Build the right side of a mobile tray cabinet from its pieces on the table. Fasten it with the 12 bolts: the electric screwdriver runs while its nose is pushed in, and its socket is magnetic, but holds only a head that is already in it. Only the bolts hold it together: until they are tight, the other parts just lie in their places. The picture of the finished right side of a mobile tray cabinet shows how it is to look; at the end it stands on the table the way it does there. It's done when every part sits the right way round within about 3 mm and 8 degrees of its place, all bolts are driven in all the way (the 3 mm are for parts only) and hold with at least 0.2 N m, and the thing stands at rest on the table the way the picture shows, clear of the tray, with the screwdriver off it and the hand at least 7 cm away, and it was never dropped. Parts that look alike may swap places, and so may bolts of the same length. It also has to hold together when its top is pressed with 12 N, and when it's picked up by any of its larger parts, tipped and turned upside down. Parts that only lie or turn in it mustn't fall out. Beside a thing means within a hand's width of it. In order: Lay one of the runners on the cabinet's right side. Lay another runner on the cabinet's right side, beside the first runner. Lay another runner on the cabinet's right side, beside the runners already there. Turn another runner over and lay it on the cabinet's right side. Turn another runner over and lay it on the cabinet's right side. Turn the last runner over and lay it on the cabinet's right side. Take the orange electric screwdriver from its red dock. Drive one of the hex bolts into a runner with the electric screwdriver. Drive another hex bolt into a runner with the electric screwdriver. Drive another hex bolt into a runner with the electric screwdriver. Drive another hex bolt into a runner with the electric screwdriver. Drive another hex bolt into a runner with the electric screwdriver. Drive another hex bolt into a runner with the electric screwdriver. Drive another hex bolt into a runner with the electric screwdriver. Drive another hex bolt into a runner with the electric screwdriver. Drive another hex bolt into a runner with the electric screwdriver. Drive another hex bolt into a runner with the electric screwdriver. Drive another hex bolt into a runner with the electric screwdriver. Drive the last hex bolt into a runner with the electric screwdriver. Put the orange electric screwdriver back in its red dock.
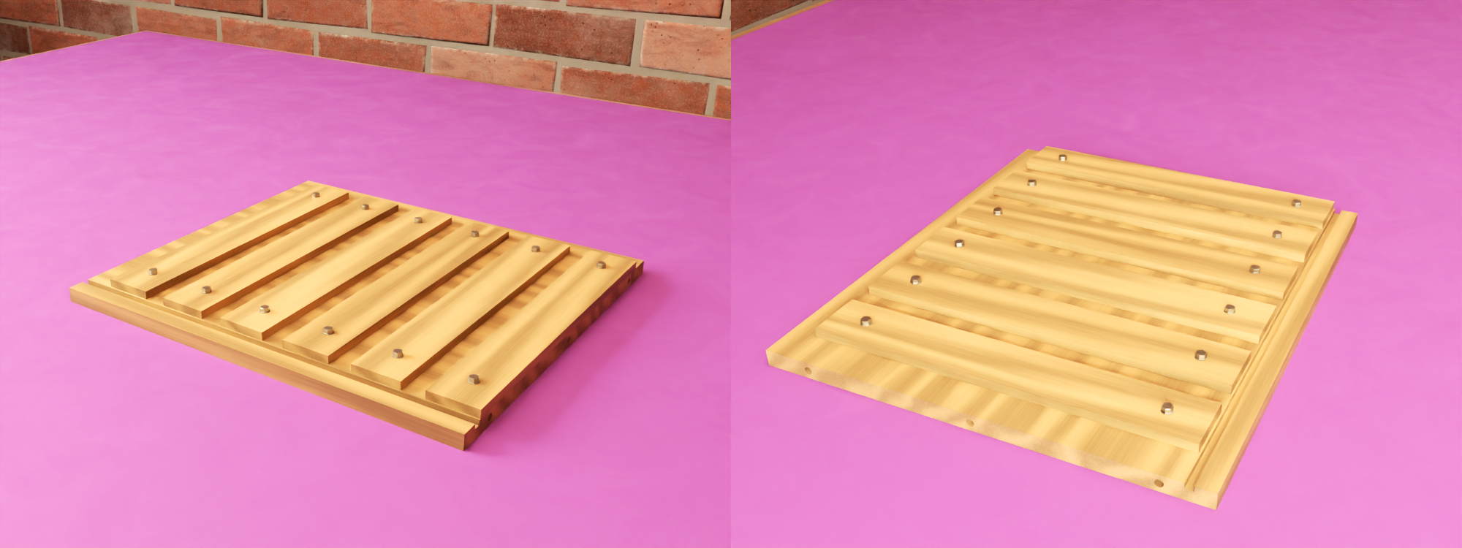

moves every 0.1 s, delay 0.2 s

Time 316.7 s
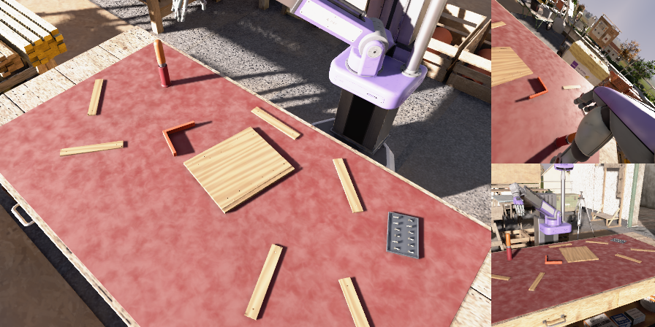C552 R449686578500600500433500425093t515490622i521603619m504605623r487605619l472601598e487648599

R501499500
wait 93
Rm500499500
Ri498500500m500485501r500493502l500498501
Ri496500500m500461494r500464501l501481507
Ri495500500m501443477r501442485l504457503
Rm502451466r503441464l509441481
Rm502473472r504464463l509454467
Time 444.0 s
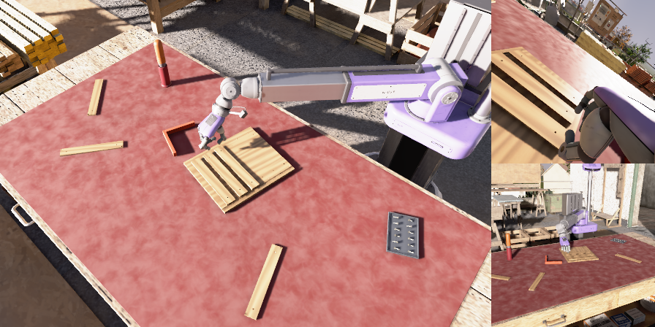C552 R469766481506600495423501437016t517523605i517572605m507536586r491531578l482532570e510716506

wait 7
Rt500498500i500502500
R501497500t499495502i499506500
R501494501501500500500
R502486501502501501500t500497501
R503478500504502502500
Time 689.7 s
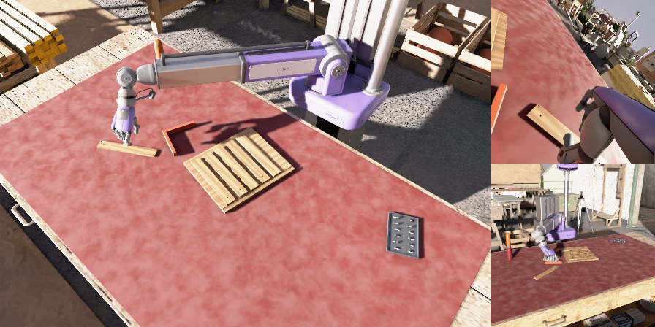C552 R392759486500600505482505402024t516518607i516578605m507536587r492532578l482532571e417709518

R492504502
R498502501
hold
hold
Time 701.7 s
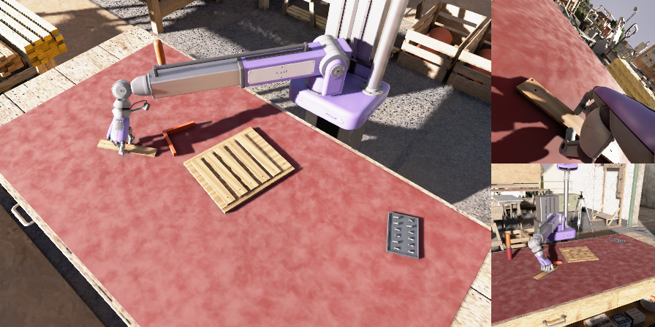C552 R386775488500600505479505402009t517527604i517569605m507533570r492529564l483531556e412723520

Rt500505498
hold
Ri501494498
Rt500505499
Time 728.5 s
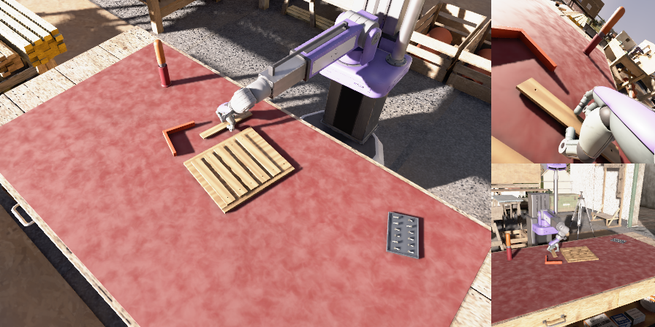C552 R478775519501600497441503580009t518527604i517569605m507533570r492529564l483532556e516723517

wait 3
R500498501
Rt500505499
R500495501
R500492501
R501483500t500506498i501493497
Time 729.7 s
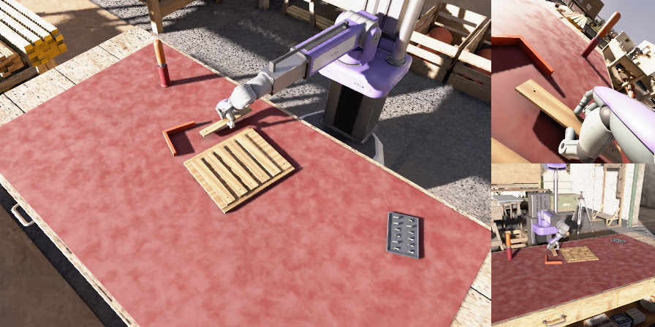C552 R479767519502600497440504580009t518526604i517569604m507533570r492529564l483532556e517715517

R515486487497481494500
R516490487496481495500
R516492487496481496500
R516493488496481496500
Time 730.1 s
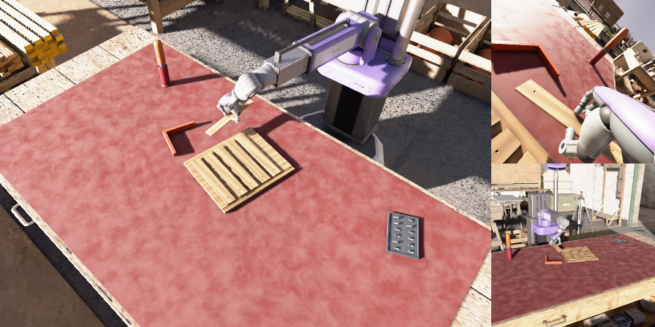C552 R485760514510599495424511564009t518526604i517569604m507533570r492529564l483532556e522709519

R516494487497480497500
R516495487497480497500
R516496486496480498500
R517497487496481498500
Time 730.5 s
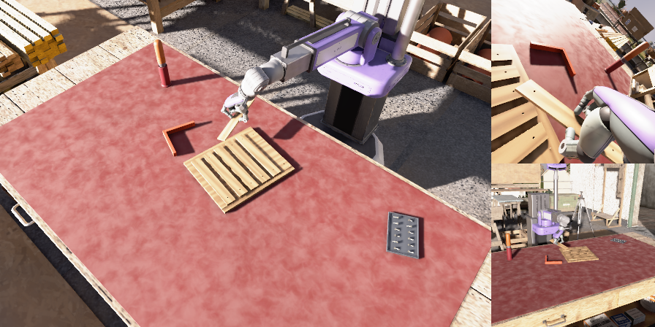C552 R491758508517598495410517541009t518526604i517569604m507533570r492529564l483532556e528706521

R518498487496481499500
R518498486497481499500
R518498486497481500500
R518499486496480500500
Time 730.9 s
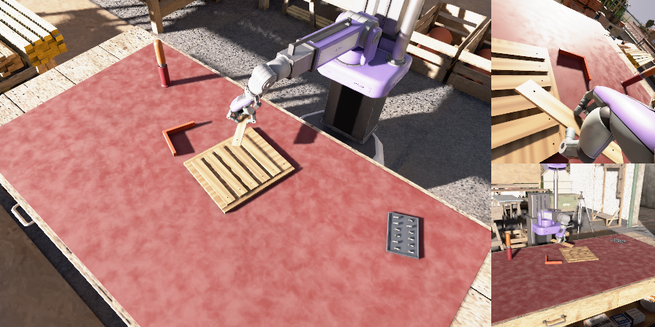C552 R497757503520598495404521518009t518526604i517569604m507533570r492529564l483532556e532705523

R518500486496480501500
R519501485496480502500
R520502484496481502500
R519503485496481503500
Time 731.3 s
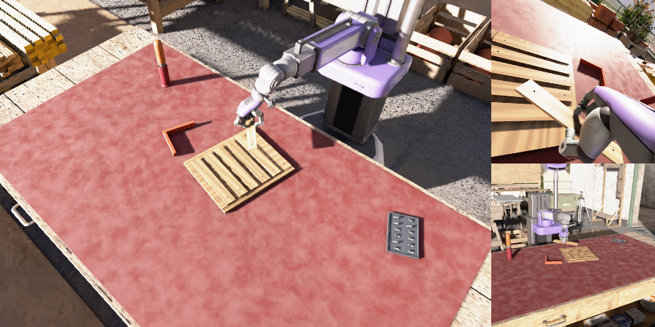C552 R505757497520598497403520487009t518526604i517569604m507533570r492529564l483532556e539706524

R519504485496481503500t499506499
R519506485496481504500
R519508485495482505500
R517510486495484505500
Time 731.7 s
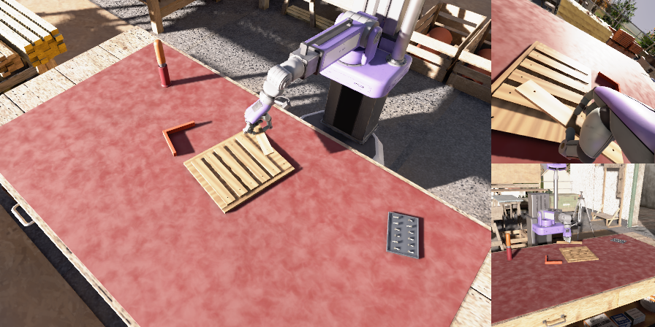C552 R512759491518598498408516465009t517526605i518568604m507533570r492529564l483532556e544708525

R515512488496486504500t501506498
R511513492497490503500i501494498
R507511496498494502500
R503507499t500505498i501495498
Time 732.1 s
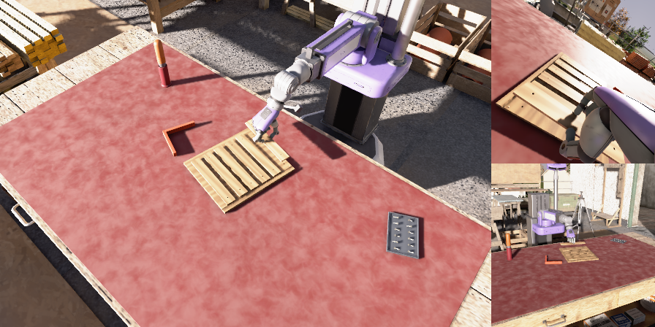C552 R519763485512599496417508444009t517526605i518568604m507533570r492529564l483532556e549713526

R501503500
hold
R500499501m500500501l501500501
hold
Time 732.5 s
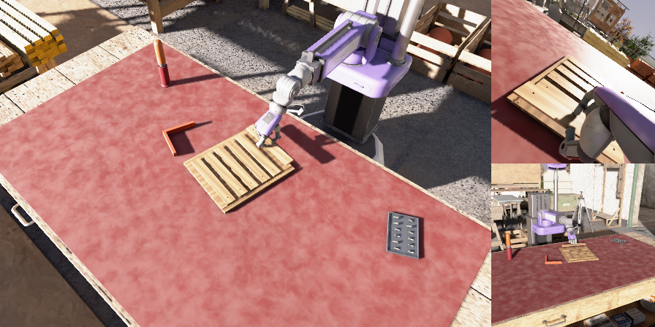C552 R521766484510599495420505440009t517526605i518568605m507533570r492529564l483532556e551716526

Rr499500500l501499502
Rm500500501
hold
hold
Rl500500501
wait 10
R500500501
R500502501
R500505502500499501500
R500508502499499502500
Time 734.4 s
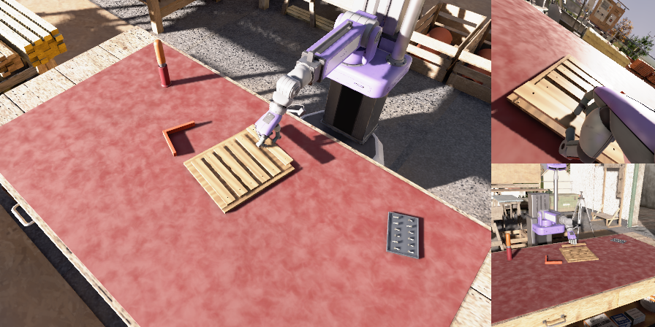C552 R521767484511599495420505440009t517526605i518568605m507533571r492529565l483531557e551716526

R499510502499499503500
R500510501499499502500
R500508501499499502500
R500507501
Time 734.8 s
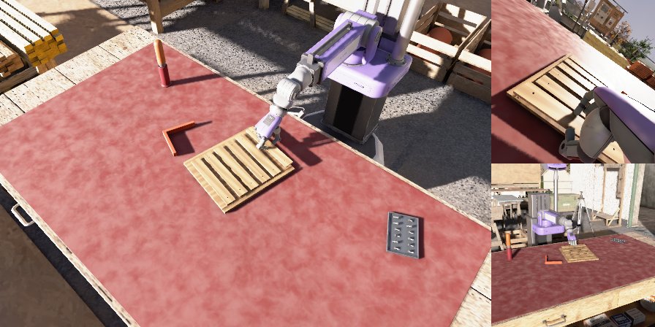C552 R521770484508600494421503438009t517526605i518568605m507533571r492529565l483531557e552720527

R499505501
hold
R500500501
hold
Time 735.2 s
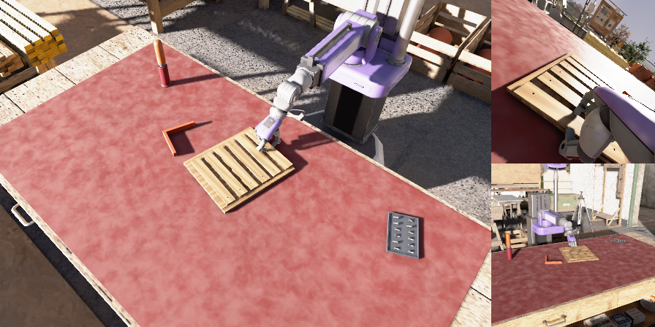C552 R520773484507600494421501438009t517526605i518568605m507533571r492529565l483531557e552722528

hold
Rt501505498
Rr500500498
Rm500500499l501500500
R500500501
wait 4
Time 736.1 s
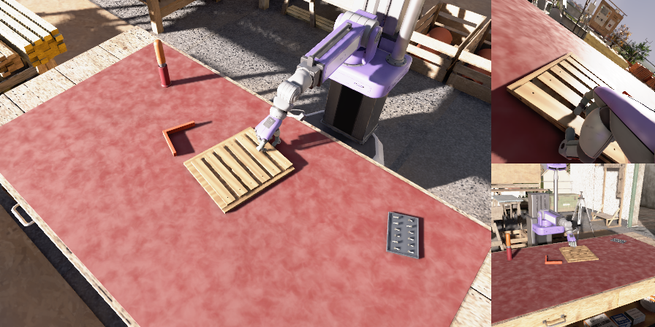C552 R521773485507600494422501438009t517526605i518568605m507533570r492529564l483531557e552722528

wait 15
R499500501
R499500502
hold
R500500502
hold
R501500502
hold
R502500502
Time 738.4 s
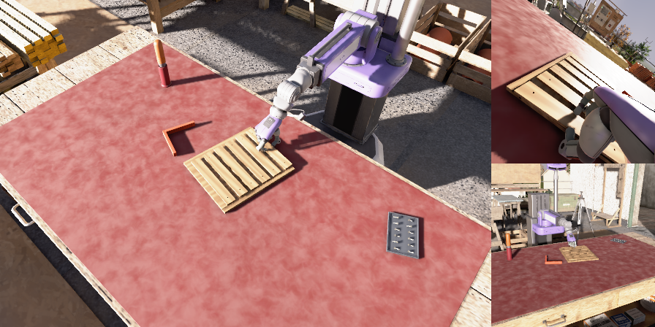C552 R520773485507600494422501438009t518526605i518568605m507533570r492529564l483531557e552722528

hold
R501500502
R501500501
hold
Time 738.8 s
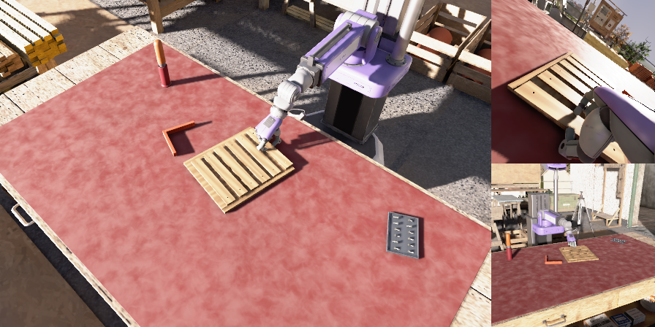C552 R521773485507600494421501438009t517526605i518568605m507533570r492529564l483531557e553722529

R500500500i501494497
R499500500
Rt500506498
R499500500
R498500499
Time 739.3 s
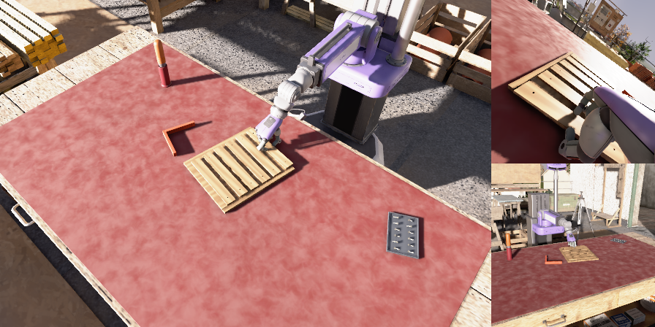C552 R521773485507600494422501438009t517526605i518568604m507533570r492529564l483531557e552722529

hold
R498500499i501494497
hold
R498501500
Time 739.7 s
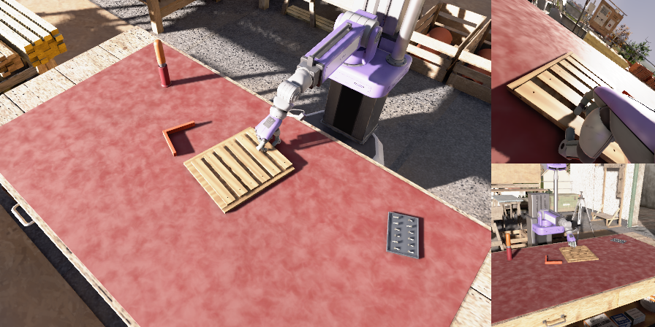C552 R520773485507600494421501438009t518526605i518568604m507533570r492529564l483531557e552722528

R499500500
Ri501494498
R500500501
hold
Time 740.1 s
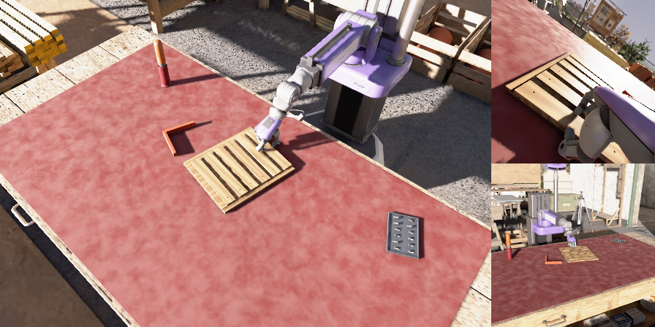C552 R520773485507600494421501438009t518526605i518568603m507533570r492529564l483531557e552722528

R501501501t499507498
hold
hold
hold
hold
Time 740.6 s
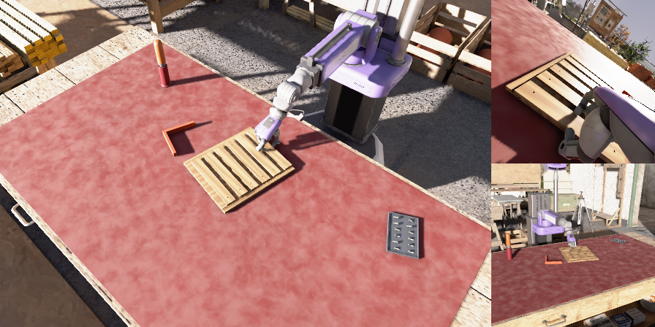C552 R520773485507600493421501438010t518525605i518568603m507533570r492528565l482531557e552722528

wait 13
Rt499507497
hold
hold
hold
hold
hold
hold
hold
Rt500503499i501497499r500500499
Rt500499500i500501500r499500500l499500500
Rr499500500l499500500
Rr500500499l501500500
Rt500498500i500502500r501500500l501500500
Ri500503501
Ri499503501
hold
hold
Rt499499500m500500504r499500503l500500503
Rm500501507r499501506l500500506
Rr500500503l500500502
